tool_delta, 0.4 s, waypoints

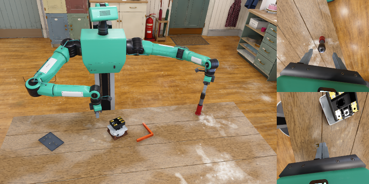R -229 1040 1146, 1 100 2, 36 1 -93, 0. L 546 921 1364, 0 100 0, 39 0 92, 70. Base. Camera 1166, 3 58 81, 100 -5 0

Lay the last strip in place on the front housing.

R536537483500501567501 L500500500 B500500500
